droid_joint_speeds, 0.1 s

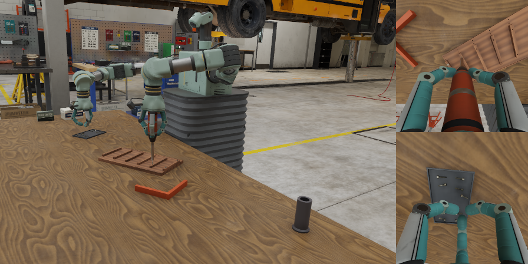R joints 82 30 -87 68 -128 103 -90, 611 -223 45, 0 0 -100, 10 -100 0, 14, tips 0 -15 133, 13 8 132, -13 8 132. L joints 115 54 -124 89 -102 92 -58, 520 387 149, 1 0 -100, 50 -87 1, 26, tips 0 22 145, 18 -10 145, -18 -10 145. Torso joints 290. Base. Camera 1074 1505 502, -54 -80 -27, -83 55 4

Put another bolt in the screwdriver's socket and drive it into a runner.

[0.00, 0.00, 0.00, 0.00, 0.00, 0.00, 0.00, 0.90, 0.000, 0.000, 0.000, 0.000, 0.000, 0.000, 0.000, 0.000, 0.000, -0.03, 0.02, 0.00, 0.04, -0.02, -0.04, 0.04, 0.92, 0.000, 0.000, 0.000, 0.000, 0.000, 0.000, 0.000, 0.000, 0.000, 0.000, 0.000, 0.000, 0.00]
